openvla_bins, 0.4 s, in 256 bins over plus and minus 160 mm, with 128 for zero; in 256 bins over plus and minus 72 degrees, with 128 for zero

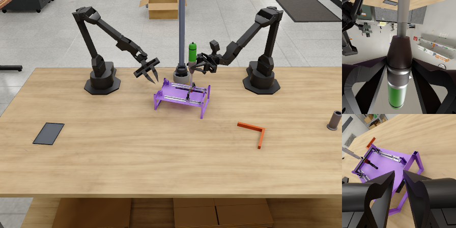R -79 -170 1529, 54 83 -13, -83 55 2, 15. L 96 -236 1417, -90 19 -39, 43 56 -71, 36. Camera 956, -1 -78 -63

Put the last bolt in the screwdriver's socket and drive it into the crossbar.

128 128 128 128 128 128 56 127 132 131 128 129 127 101
